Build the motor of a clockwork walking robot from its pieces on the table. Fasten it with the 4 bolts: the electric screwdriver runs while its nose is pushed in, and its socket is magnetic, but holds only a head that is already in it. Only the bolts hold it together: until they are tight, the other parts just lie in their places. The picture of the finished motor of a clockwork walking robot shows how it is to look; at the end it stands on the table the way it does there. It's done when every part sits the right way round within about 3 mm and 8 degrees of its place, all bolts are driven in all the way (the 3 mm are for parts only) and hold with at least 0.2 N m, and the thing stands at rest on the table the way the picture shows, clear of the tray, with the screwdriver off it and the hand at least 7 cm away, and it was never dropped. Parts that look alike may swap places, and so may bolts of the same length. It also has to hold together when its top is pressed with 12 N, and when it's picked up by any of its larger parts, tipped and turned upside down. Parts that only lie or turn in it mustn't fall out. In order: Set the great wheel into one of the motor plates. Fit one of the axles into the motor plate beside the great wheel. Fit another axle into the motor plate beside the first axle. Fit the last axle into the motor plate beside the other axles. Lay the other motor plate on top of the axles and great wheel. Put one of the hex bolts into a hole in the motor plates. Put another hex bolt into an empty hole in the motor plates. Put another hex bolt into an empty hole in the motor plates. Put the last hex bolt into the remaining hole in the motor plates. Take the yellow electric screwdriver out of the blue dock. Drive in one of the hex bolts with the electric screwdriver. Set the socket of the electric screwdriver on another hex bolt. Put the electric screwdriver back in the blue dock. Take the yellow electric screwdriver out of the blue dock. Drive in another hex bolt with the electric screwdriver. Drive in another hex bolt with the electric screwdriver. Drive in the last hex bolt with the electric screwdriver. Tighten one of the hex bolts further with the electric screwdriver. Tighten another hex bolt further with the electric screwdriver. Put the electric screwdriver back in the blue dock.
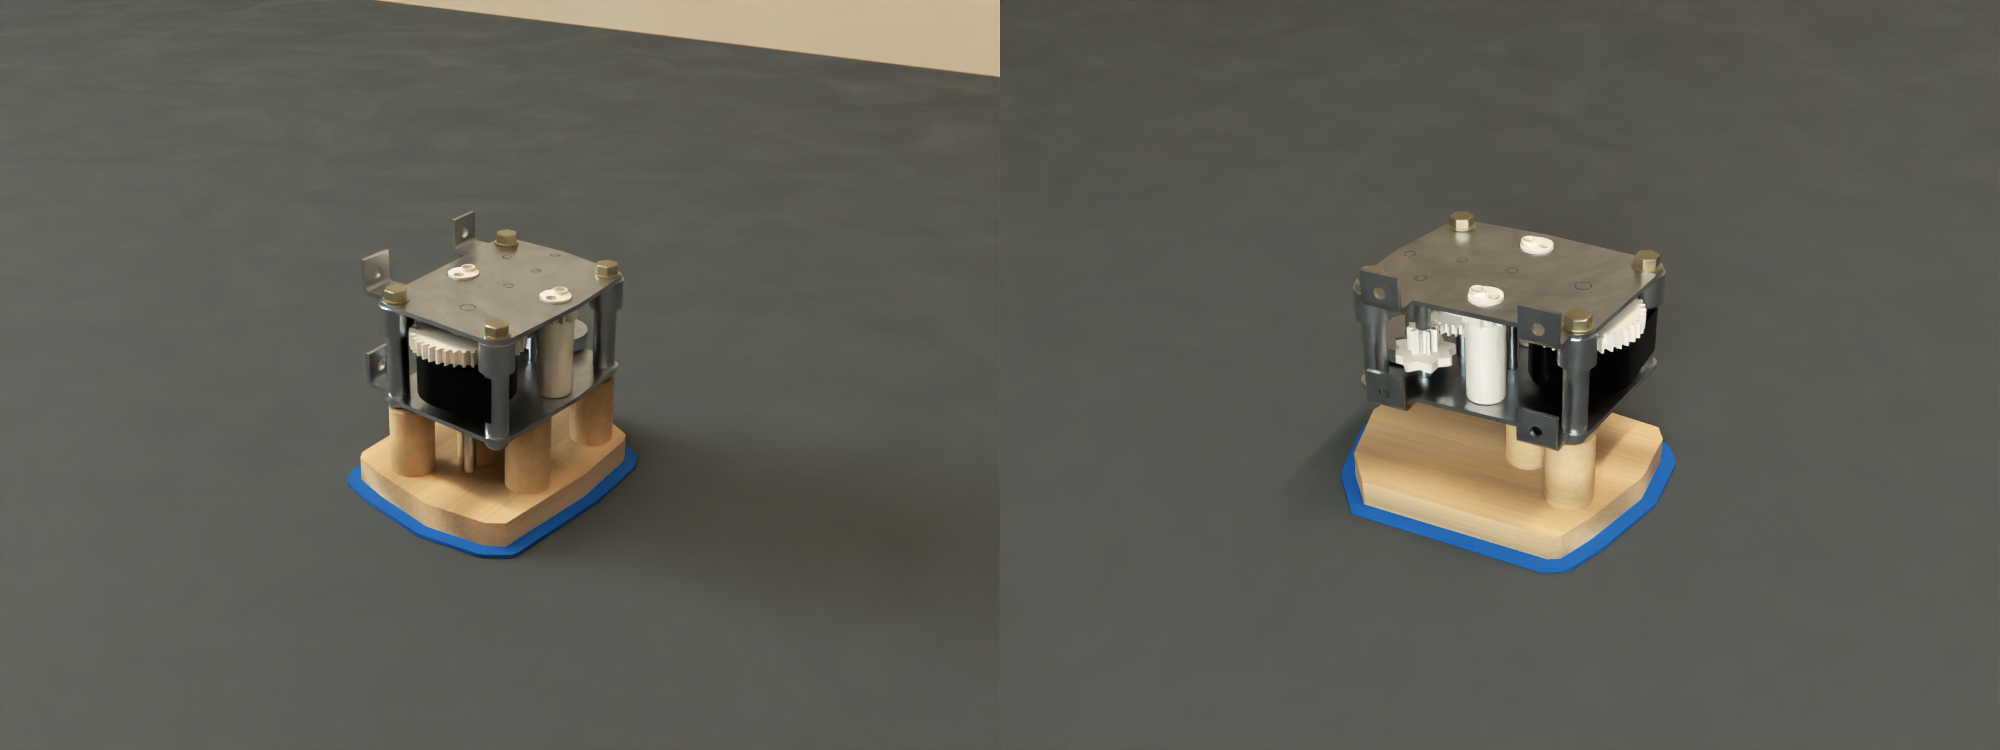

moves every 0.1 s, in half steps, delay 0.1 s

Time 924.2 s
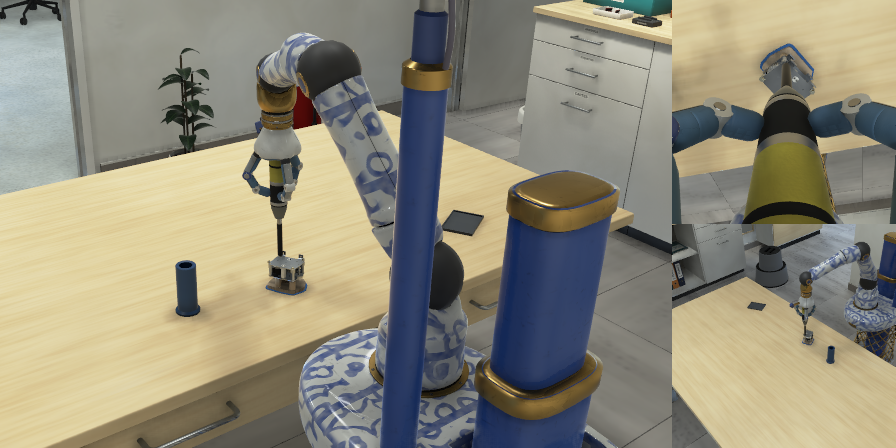C525 R479670638502600501600498491029t500478632i523512632m484509632e502586563

hold
hold
hold
R498500502
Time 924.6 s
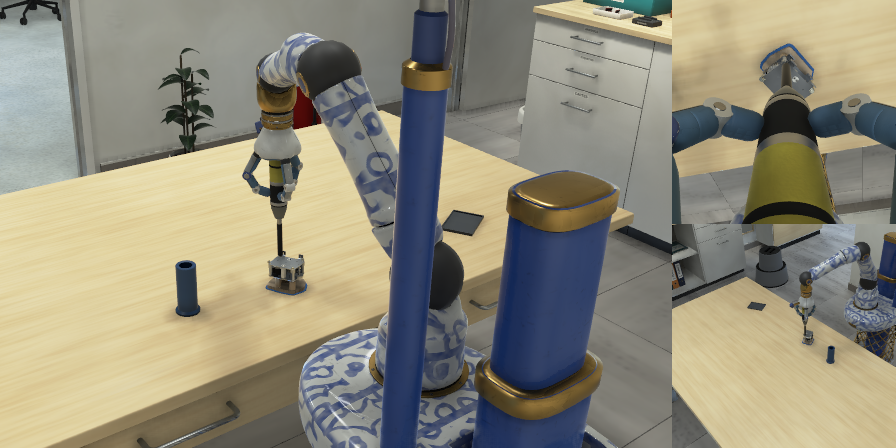C525 R479670638502600501600498491029t500478632i523512632m484509632e502586563

hold
R498500502
hold
hold
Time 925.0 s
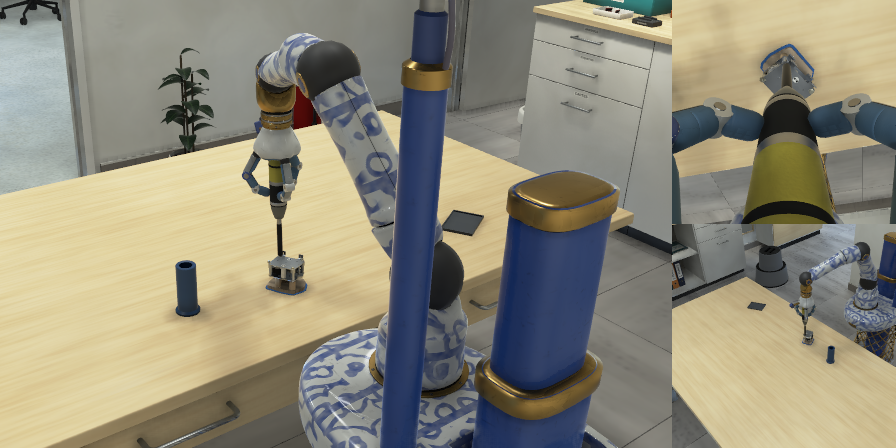C525 R479670638502600501600498491029t500478632i523512632m484509632e502587563

hold
hold
hold
Rm518490488
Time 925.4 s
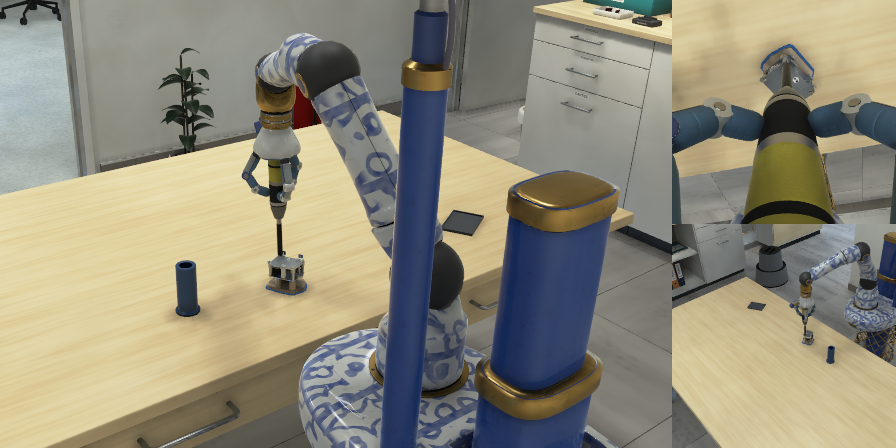C525 R479670638502600500600498491029t500478632i523512632m484509632e502587563

hold
hold
hold
hold
